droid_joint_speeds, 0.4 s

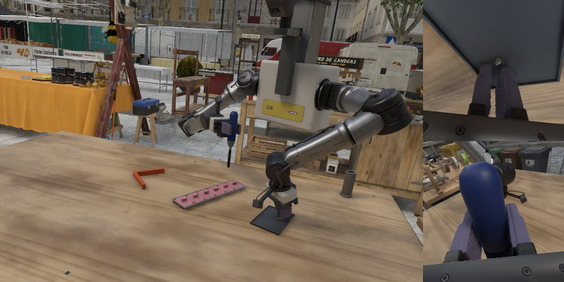R joints 32 40 -51 131 -111 21 -14, 398 -7 236, 27 96 2, 96 -27 0, 31. L joints 96 41 -131 104 99 -67 -145, 432 270 27, -30 11 -95, -35 -94 0, 10. Torso joints 280. Base. Camera 1240 689 501, -69 -66 -28, -71 70 9

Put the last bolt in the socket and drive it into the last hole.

[-0.01, -0.01, 0.03, 0.01, -0.01, 0.03, 0.02, 1.00, -0.16, 0.09, 0.21, 0.00, -0.13, -0.14, 0.02, 0.89, -0.008, 0.000, 0.000, 0.000]
